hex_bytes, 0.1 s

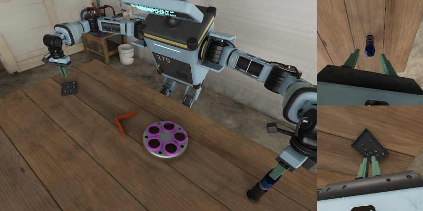R -565 603 943, 0 100 0, -98 0 19, 11. L 405 500 275, 1 100 0, 83 -1 56, 60. Base. Camera 713, 3 67 75, 100 -4 0

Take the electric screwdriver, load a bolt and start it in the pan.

8157CC82D8008019D6E667FF80188B800800800742800800800
